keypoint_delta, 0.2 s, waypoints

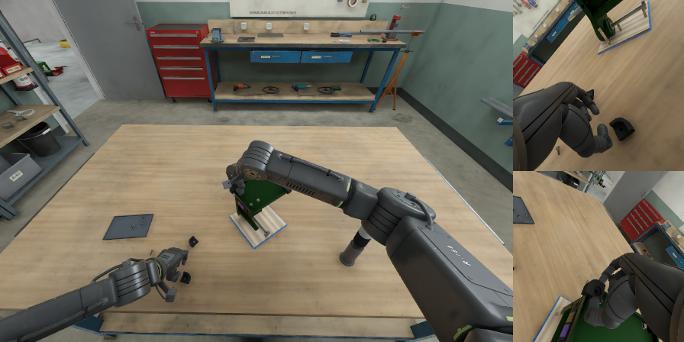R -64 470 412, -4 100 -3, -52 0 85, 13, tips 14 22 90, 15 58 91, 5 37 54, -8 36 48, -18 35 44. L -227 635 232, 0 100 0, -24 0 -97, 9, tips 15 -24 90, 14 -55 92, 6 -36 62, -8 -34 56, -18 -33 50. Base. Camera 668, 0 69 72, 100 0 0

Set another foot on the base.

R502501499494500512508500489t500504499i500495498m500500500r500499501l500499501 L500500500499500495501500504t500499500i500500500m500500500l500500500
